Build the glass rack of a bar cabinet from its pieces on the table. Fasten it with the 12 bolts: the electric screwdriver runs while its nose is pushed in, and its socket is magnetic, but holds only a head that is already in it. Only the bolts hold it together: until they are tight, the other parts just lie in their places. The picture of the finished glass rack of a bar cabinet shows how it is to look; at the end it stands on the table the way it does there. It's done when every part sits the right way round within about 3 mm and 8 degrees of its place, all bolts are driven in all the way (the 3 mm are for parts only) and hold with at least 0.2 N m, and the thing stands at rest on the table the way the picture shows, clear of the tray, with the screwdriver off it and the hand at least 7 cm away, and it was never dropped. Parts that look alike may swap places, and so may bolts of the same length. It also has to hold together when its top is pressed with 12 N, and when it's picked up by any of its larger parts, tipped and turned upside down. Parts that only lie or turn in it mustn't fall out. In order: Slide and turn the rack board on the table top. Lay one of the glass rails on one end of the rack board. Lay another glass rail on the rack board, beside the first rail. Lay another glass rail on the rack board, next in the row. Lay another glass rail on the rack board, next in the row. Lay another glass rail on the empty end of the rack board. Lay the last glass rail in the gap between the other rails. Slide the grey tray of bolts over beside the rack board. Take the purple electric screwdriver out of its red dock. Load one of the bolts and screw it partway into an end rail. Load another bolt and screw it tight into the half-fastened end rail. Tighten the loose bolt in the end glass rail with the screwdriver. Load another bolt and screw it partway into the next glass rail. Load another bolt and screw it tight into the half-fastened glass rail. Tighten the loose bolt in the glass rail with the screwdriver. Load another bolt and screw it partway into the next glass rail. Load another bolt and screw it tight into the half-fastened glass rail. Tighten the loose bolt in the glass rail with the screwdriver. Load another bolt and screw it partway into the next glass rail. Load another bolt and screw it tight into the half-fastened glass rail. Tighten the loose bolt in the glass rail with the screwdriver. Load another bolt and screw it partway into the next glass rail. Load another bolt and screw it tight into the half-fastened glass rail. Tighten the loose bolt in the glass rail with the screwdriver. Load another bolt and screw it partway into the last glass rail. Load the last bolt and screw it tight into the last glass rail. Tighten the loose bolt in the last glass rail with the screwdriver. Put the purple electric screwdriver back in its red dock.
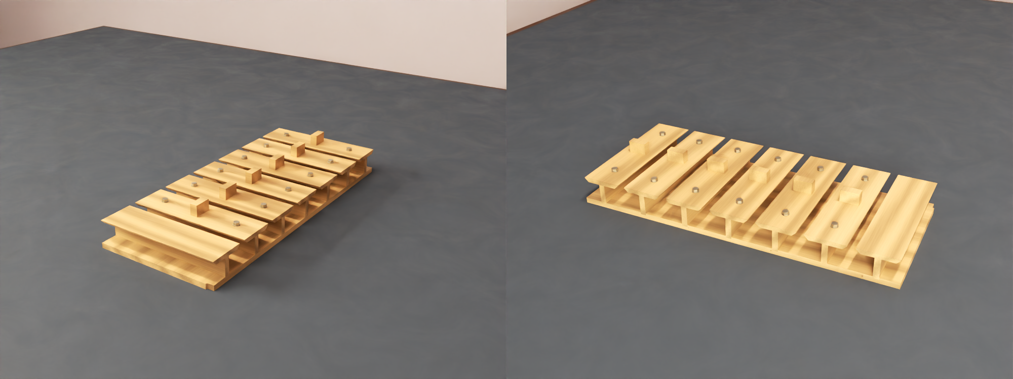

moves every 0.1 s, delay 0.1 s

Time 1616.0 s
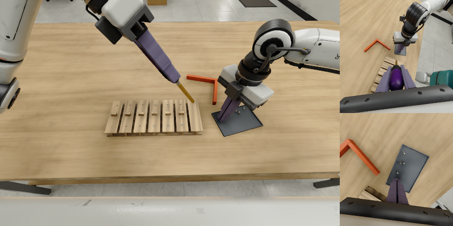C555 R543602314492600497550502414002e614534279 L500554314553585500546471416031e409547296

hold
hold
hold
hold
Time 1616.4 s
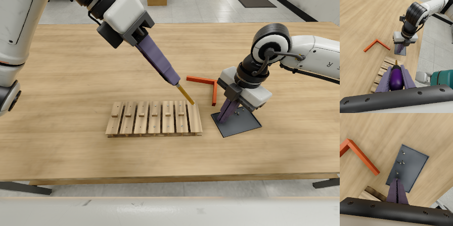C555 R543605314492600497550501413002e614539279 L500557314553585500546471416031e409549296

hold
hold
L500499500
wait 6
R500499500500499500500
R500497500
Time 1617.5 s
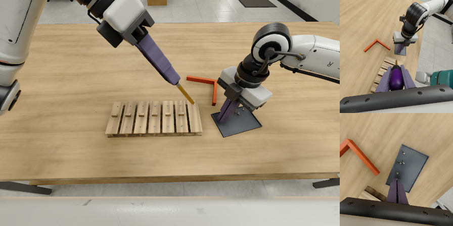C555 R543605314492600497550501413002e614539279 L501556314553585500546471416031e409548296

R501493500502496501500
R503490501504491501500
R506491502507483502500
R508493502510476503500
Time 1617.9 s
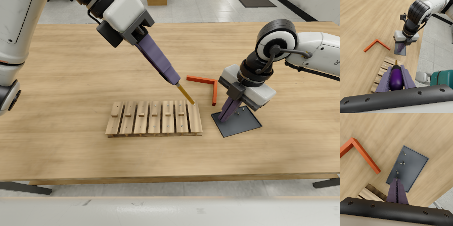C555 R543602314491600499556504417002e615538278 L501556314553585500546471416031e409548296

R509496503513471504500
R509498503514468504500
R509499502514466504500
R508499502514466504500
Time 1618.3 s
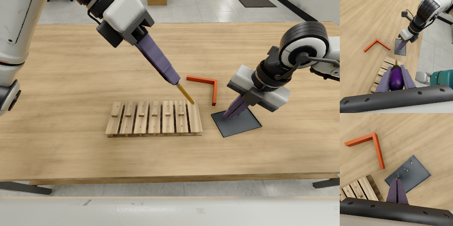C555 R548600314482597514587522456002e625538264 L500556314553585500546471416031e409548296

R508499501514466504500
R509499501515466504500
R509499500515466504500 L503499500
R508499500514466504500 L510499500
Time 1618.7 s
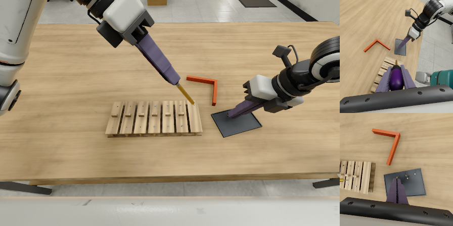C555 R552600314467592522594532510002e632538249 L501556314553585500546471416031e409548296

R508499500514466504500 L520500500
R508499499515466504500 L531501500
R509499498515466504500 L542501499
R509499497515465504500 L548502499
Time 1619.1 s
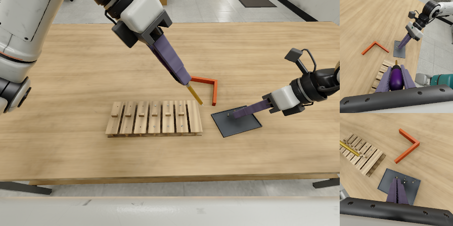C555 R555600314452585521578530555002e634537241 L509557314553585499546471416031e415547298

R509499497515465504500 L549503500
R509499497515465504500 L547505501
R508499497514467503500 L542507501
R507499497512471503500 L533509501
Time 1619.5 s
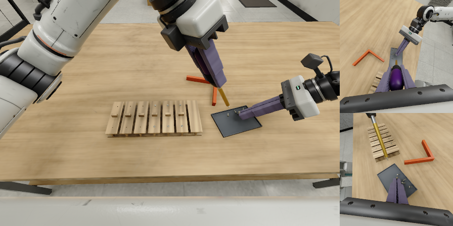C555 R560599313439578511537517591002e635538239 L530559314553585499546471416031e432545302

R506499497509477502500e498500509 L522508501
R504499499507484501500 L512507500
R502499500504491501500 L505505500
R501500499
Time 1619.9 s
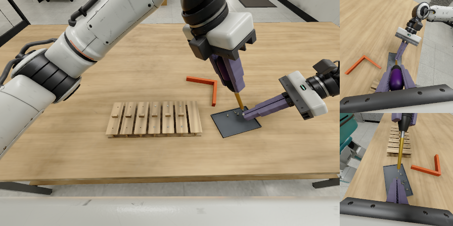C555 R562600312434575500503503600002e634539242 L541563314553585500546471416031e440546302

L500499500
hold
hold
hold
R500500500501500500500
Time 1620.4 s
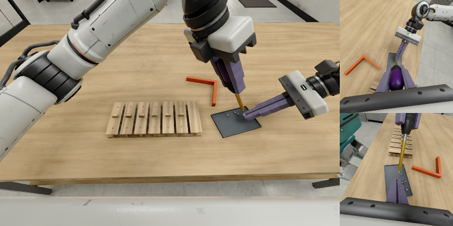C555 R563600312433575498500502600002e634540243 L541564314553585500546471416031e440546302

hold
hold
hold
hold
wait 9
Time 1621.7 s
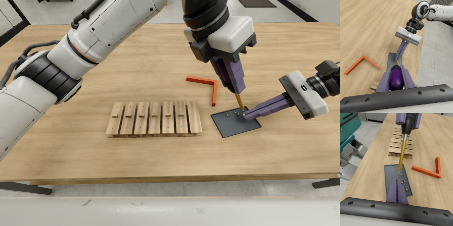C555 R563600312433575499500501600002e634539242 L541564314553585500546471416031e440546302

hold
hold
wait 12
L500500500
L501502499
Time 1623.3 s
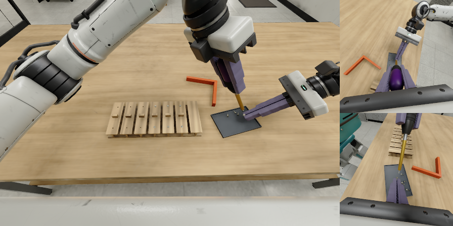C555 R563600312433575499500501600002e634539242 L541564314553585500546471416031e440546302

L503505499
L505508498
L507511498
L507511499
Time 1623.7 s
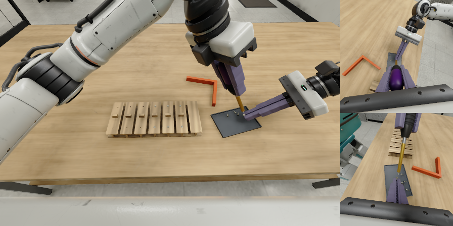C555 R563600312433575499500501600002e634539242 L542566313553585500546471416031e441547302

L505509499
L504507499
L503506500501501500500
L503504500506509501500
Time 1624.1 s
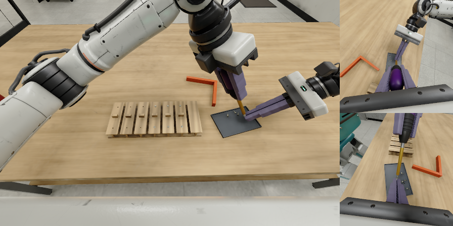C555 R564601312434576499500502600002e634539242 L544570313553585500546471416031e442549301

L502503500511516501500
L502503499514520500500
L501503499514521500500
L501503500514521500500
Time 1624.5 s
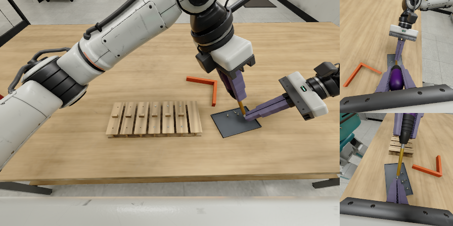C555 R564601312435576499501502600001e634539242 L545570313553585501528484405031e442548301

L501503500514521500500
L501503499514522500500
L501503499514522501500
L500503499514521501500
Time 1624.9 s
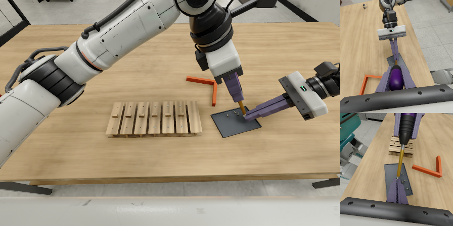C555 R563601312434575499500502600001e634539242 L545570313554584502497504400031e441548301

L500503499514521501500
L500503500514521501500
L501503500513520501500
L501503499508513501500
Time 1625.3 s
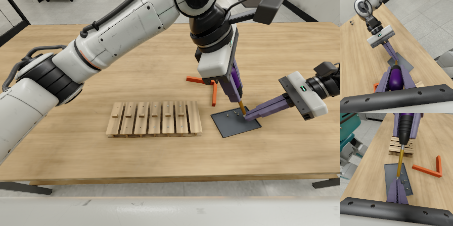C555 R563601312434575499500502600001e634539242 L545570313555584503463527411031e440547302

L501503499502503500500
L501503499494492500500
L501503499489484501500
L501503499486480501500
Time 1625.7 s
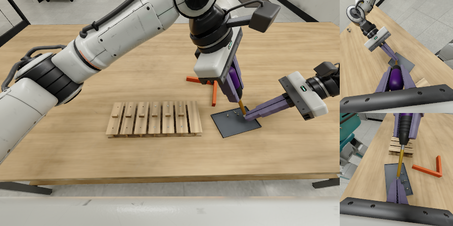C555 R563601312434575499500502600001e634539242 L545570313555584503465526410031e441547302

L501503499486479500500
L501503499486480500500
L501503499486480501500
L501503499485479501500
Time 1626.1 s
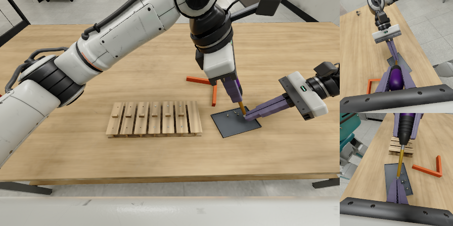C555 R563601312434575499500502600001e634539242 L545570313554584502490509401031e441548301

L501503499485479500500
L500503499486480500500
L500503499486480501500
L501503499485479501500
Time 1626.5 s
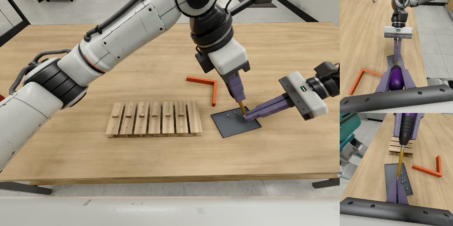C555 R563601312434575499500502600002e634539242 L545570313554584501521488403031e442549301

L501503499486480501500
L501503499491488501500
hold
hold
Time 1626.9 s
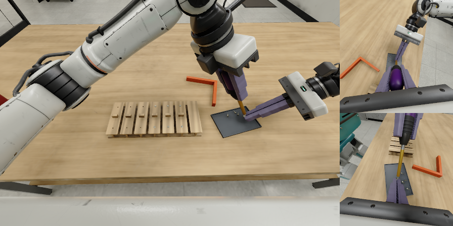C555 R563601312434575499500502600002e634539242 L545570313553585500546471416031e443550301

hold
Le514521494
hold
R498496501
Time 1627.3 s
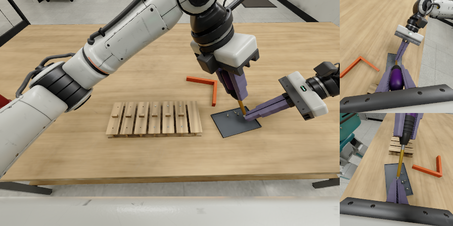C555 R563600312434576499500502600002e634539242 L545570313553585500546471416031e446555299

hold
hold
hold
hold
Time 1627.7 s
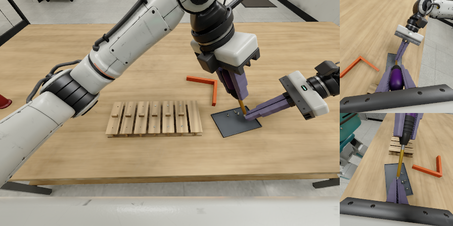C555 R563600312434576499500502600002e634539242 L545570313553585500546471416031e446555299

hold
hold
L499501499
L498499499
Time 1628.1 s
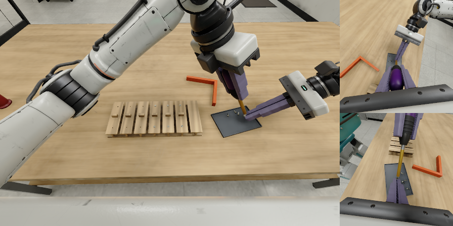C555 R563600312434575499500502600002e634539242 L545570313553585500546471416031e446555299

L495495500
L492489500
L491486501
L493488501
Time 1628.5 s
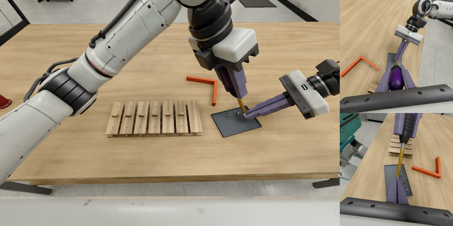C555 R563599312433574499500501600002e634539242 L543566313553585499546471416031e445552300

L496493501
hold
L500498500
hold
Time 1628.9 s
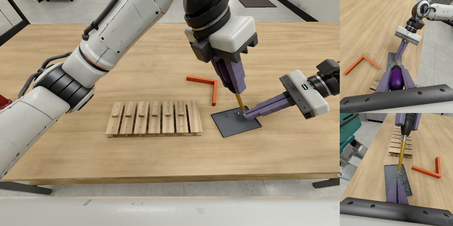C555 R563599312433574499500501600002e634539242 L541564314553585499546471416031e445552300

hold
hold
hold
hold
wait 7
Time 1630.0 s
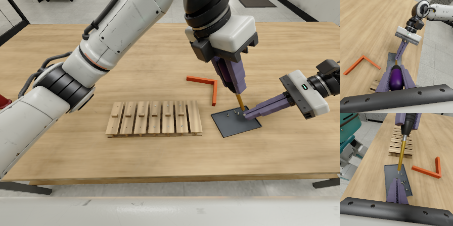C555 R563599312433575499500501600002e634539242 L541564314553585499546471416031e445551300

hold
hold
hold
hold
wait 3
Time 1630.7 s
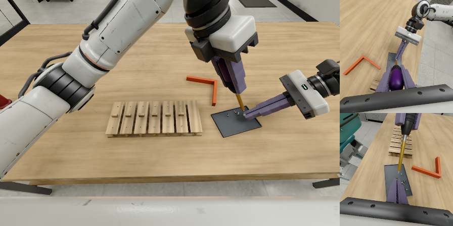C555 R563599312433575499500501600002e634539242 L541564314553585499546471416031e445551300

hold
hold
hold
hold
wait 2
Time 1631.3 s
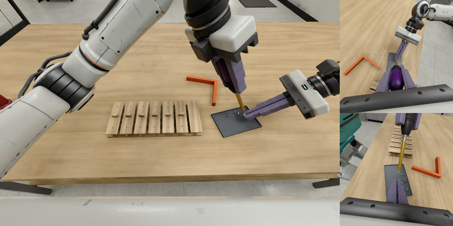C555 R563599312433575499500501600002e634539242 L541564314553585499546471416031e445551300

hold
hold
hold
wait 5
L500501500
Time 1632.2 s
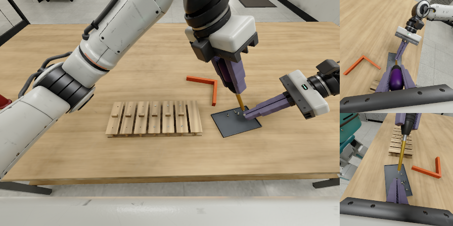C555 R563599312433575499500501600002e634539242 L541564314553585499546471416031e445551300

L502503500
L504506499
L506510499
L506511499
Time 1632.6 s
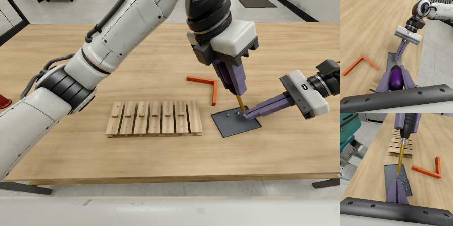C555 R563599312433575499500501600002e634539242 L543566313553585499546471416031e445552300

L506510499
L505508499
L504507499
R497496500 L503505500503504500500
